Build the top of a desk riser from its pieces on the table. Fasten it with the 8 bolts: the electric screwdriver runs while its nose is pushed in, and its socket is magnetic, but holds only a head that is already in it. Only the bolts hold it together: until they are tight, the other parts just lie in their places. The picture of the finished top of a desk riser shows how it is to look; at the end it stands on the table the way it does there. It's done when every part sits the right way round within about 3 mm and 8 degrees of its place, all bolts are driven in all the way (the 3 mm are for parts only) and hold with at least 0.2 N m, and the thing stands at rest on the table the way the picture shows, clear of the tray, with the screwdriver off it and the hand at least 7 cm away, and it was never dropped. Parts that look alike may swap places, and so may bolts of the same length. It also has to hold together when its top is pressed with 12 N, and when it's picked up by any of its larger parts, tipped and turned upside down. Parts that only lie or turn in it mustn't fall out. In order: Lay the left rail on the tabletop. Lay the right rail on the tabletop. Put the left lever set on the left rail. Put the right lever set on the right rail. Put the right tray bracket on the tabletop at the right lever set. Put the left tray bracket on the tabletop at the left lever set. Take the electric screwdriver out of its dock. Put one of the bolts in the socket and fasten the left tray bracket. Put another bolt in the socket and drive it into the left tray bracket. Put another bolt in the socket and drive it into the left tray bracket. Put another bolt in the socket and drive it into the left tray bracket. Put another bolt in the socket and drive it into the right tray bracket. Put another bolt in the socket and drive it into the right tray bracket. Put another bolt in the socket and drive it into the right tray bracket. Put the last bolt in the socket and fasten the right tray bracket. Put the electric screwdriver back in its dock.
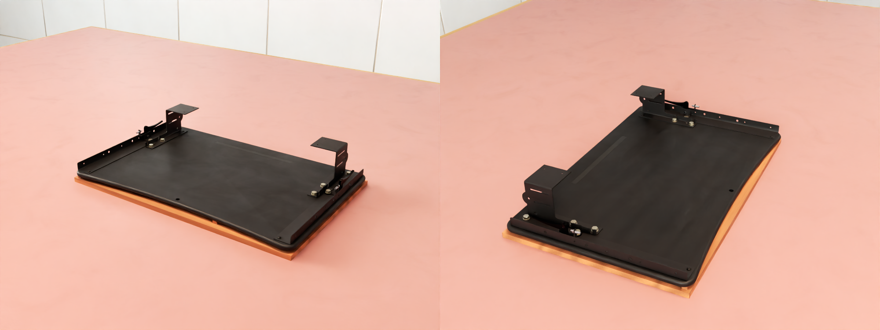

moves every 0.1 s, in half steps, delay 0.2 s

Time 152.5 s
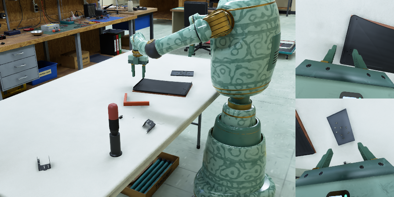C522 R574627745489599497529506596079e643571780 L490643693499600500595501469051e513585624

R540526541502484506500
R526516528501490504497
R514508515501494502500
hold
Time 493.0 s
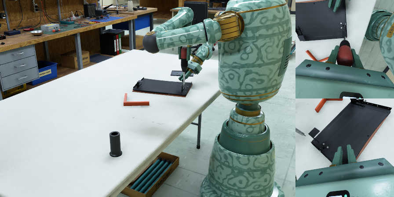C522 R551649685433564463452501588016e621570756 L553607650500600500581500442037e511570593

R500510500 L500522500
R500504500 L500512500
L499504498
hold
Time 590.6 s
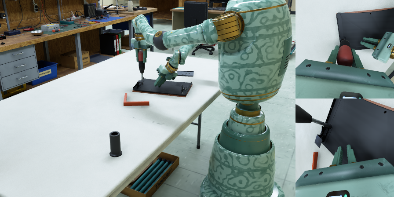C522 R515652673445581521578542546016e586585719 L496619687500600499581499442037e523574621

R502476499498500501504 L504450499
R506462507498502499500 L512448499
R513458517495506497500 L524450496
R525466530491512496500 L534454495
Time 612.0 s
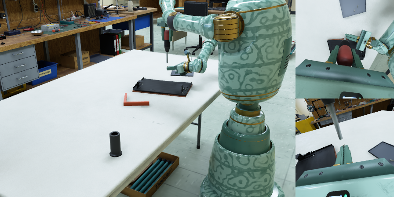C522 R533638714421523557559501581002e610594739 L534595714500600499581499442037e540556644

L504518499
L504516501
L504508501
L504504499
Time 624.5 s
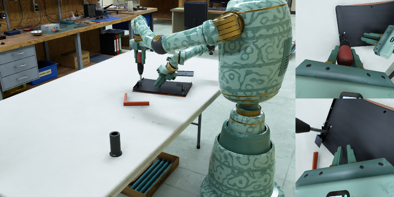C522 R516652673444580521578542545015e594601716 L494619681500600499582500442037e521578616

L501512498
hold
hold
hold
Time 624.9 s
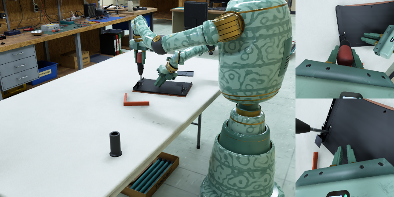C522 R516652673444580521578543545015e595601716 L494619681500600499582500442037e521578616

hold
hold
hold
hold
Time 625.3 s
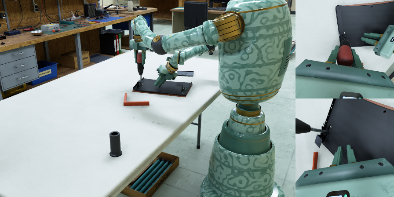C522 R516652673444580521578543545015e595601716 L494620681500600499582500442037e521578616

hold
hold
hold
hold
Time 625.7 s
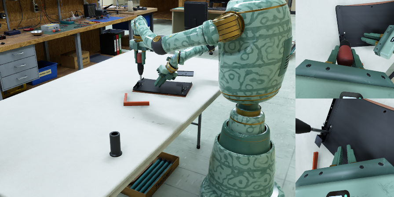C522 R516652673444580521578543545015e595601716 L494620681500600499582500442037e521578616

hold
hold
hold
hold
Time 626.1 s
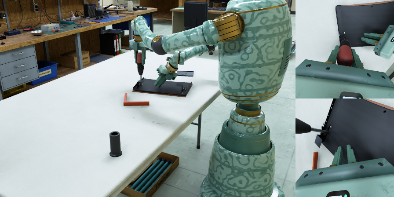C522 R516652673444580521578543545015e595601716 L494620681500600499582500442037e521578616

hold
hold
hold
hold
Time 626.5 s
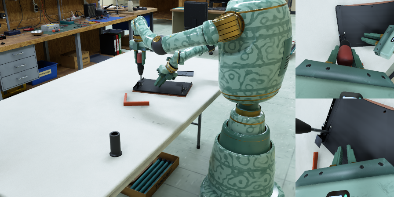C522 R516652673444580521578543545015e595601716 L494620681500600499582500442037e521578616

hold
hold
hold
hold
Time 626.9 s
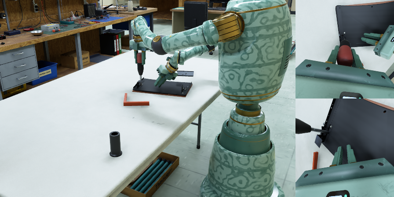C522 R516652673444580521578543545015e595601716 L494620681500600499582500442037e521578616

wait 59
L502504499
L502500499
L502492499
L502484499
R502502499 L501472498
R502498499 L501458498
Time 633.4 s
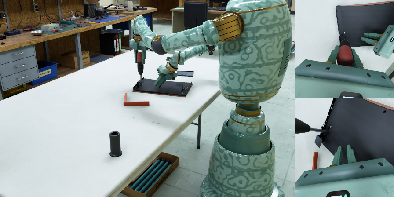C522 R516652673444581521579542545015e595601716 L494619681500600499582500442037e521578616

R502482499 L504452499
R502462501500500500505 L507448502
R509456512498504499500 L518448503
R520458526493510496500 L528450505
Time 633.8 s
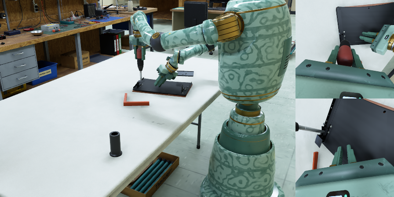C522 R516650673445581521579542545016e594600717 L494612681500600499582499442037e520574616

R534476547485518492500 L539454506
R547492564480524489504 L548456508
R557506578476530488500 L556462507
R560514583475534486503e558496561 L560466508
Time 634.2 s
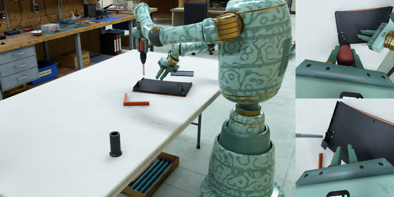C522 R518643677447583520581542540021e597599722 L498603682500600499582499442037e518568615

R561516587477536484500 L555472510
R562512591477536484500 L546478508
R564512590479538483500 L535484507
R564512590480538481500 L526486503
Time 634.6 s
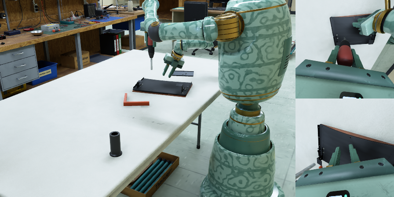C522 R532644696461591515592538509028e609599735 L511595684500600499582499442037e517562615

R566512590482538480500 L515490500
R566514590483538482505
R566514590485540481500 L502498499
R564512588486540479500
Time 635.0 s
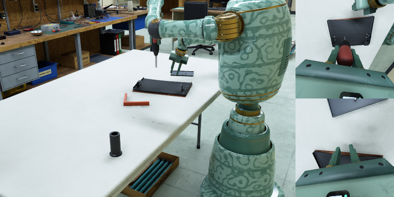C522 R543646712475596510595527483028e622595745 L516593685500600499582499442037e517560616

R560512581488536480497
R554512574491532482500
R543508557494526485500
R530504540495518491500
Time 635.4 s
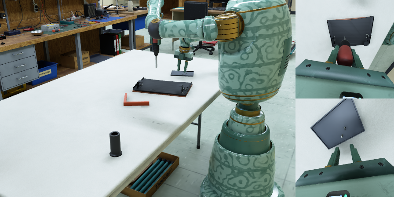C522 R558650733492600503587509451031e633590752 L516593685500600499582499442037e517560616

R516500520498510494500
hold
hold
hold
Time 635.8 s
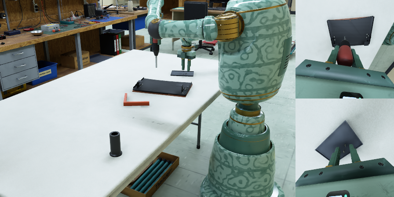C522 R565651743500600500579500439030e637588754 L516593685500600499582499442037e517560616

hold
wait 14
R502500499501500502494
R502506499
R504512501500500500484
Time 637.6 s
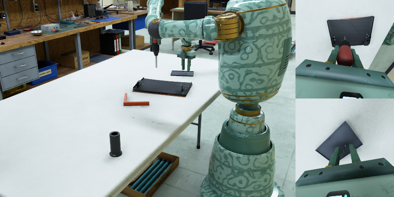C522 R565651743500600500579500439030e637588754 L516593685500600499582499442037e517560616

R504518501
R505522503
R505518503
R504514501
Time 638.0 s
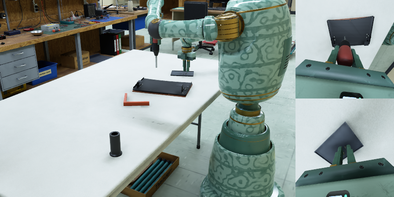C522 R566654743500600500579500439014e638589753 L516593685500600499582499442037e517560616

R502510499
R502506499500500500503
R502502499
R502500499500500500496
